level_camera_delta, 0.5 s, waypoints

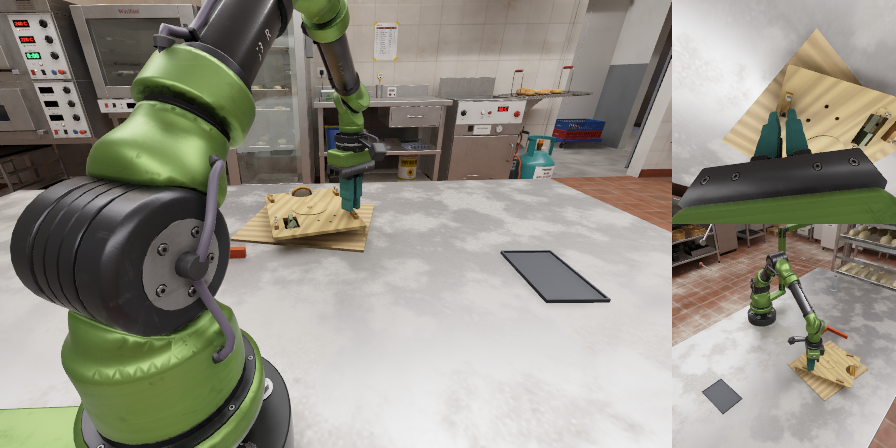R 30 255 646, 0 100 0, -75 0 -67, 12. Camera 314, -1 43 90, 100 1 0

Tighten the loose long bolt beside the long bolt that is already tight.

R498502496500412500500
